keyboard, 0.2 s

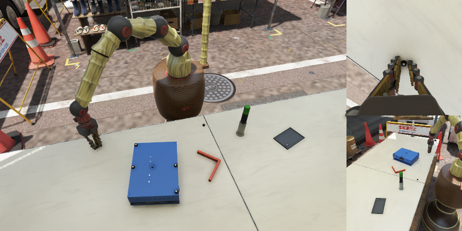R -472 939 735, 0 100 0, -51 0 -86, 19. Base. Camera 961, -3 70 71, 100 4 0

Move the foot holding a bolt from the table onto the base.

> x6
